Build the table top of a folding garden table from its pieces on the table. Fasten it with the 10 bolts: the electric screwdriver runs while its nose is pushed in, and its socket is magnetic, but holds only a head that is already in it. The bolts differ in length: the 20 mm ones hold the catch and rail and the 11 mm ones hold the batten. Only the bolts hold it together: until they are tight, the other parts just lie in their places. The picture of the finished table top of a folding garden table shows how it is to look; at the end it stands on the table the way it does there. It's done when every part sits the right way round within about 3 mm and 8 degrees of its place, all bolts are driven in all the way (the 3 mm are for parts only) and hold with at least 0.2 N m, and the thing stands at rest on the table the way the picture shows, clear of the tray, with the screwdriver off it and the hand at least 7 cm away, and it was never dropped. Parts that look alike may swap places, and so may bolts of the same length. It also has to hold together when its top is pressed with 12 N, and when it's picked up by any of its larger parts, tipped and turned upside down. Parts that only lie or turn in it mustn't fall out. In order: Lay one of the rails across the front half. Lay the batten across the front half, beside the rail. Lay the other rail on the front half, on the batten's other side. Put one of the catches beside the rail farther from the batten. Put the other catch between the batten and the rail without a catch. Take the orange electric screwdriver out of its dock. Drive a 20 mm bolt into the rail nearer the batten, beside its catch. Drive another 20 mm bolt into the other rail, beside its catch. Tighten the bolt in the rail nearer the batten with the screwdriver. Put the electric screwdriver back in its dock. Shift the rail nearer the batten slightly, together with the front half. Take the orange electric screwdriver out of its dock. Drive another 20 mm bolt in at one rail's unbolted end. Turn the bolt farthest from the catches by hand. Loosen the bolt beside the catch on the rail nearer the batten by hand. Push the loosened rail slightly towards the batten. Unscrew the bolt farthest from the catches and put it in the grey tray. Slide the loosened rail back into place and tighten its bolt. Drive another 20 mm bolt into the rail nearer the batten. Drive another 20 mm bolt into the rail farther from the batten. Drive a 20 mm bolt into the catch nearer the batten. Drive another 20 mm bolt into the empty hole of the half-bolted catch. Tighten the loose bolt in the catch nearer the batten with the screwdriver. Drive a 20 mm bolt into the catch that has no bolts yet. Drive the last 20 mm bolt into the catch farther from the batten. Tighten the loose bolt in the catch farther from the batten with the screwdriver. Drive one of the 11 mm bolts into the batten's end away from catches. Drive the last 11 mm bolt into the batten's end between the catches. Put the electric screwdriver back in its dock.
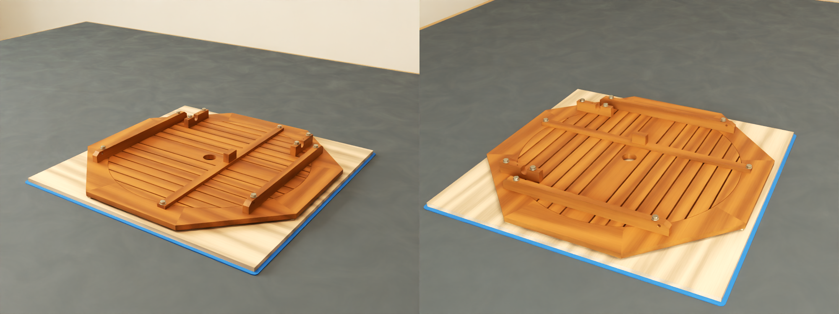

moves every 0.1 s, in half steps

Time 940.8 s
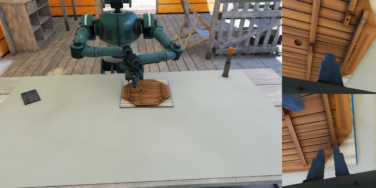C535 R480693572507600499400507496018e404629557 L489691548499597523400500499000e553642575

Re500494500 Le506458490
Le506452490
Le504456492
hold
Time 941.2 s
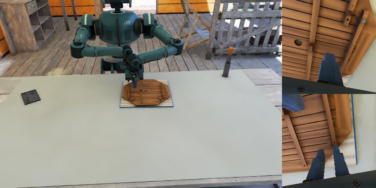C535 R480693572507600499400507496018e404628557 L489691548499597522400500499000e554632573

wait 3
L500500500
hold
hold
L500500500500500500538
R498502498 L498500504504500500500
